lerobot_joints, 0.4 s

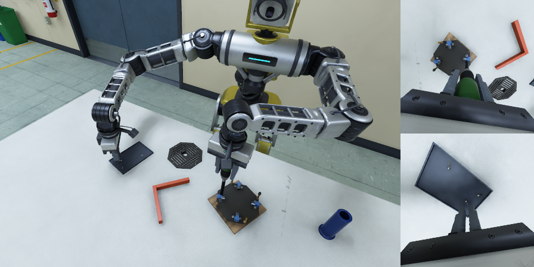R joints 50 64 -57 85 -108 85 -101, 451 -430 36, 1 -4 -100, 88 47 -1, 9. L joints 85 9 -82 79 -97 96 59, 470 -9 157, 1 0 -100, -17 -99 0, 36. Torso joints 364. Base. Camera 856 24 658, -70 -21 -68, -32 95 4
{"right_j1.pos": 50.4, "right_j2.pos": 64.4, "right_j3.pos": -56.9, "right_j4.pos": 84.8, "right_j5.pos": -107.8, "right_j6.pos": 84.9, "right_j7.pos": -101.4, "right_grip.pos": 8, "left_j1.pos": 85.3, "left_j2.pos": 9.5, "left_j3.pos": -81.8, "left_j4.pos": 79.2, "left_j5.pos": -96.6, "left_j6.pos": 96.0, "left_j7.pos": 59.1, "left_grip.pos": 33, "t1.pos": 363.6, "forward.pos": 0.0, "left.pos": 0.0, "turn_left.pos": 0.0}

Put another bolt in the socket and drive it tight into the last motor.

{"right_j1.pos": 48.7, "right_j2.pos": 63.3, "right_j3.pos": -57.6, "right_j4.pos": 83.2, "right_j5.pos": -108.8, "right_j6.pos": 82.4, "right_j7.pos": -100.2, "right_grip.pos": 9, "left_j1.pos": 85.2, "left_j2.pos": 9.5, "left_j3.pos": -81.7, "left_j4.pos": 79.2, "left_j5.pos": -96.5, "left_j6.pos": 96.0, "left_j7.pos": 59.0, "left_grip.pos": 24, "t1.pos": 363.6, "forward.pos": 0.0, "left.pos": -0.1, "turn_left.pos": 0.0}
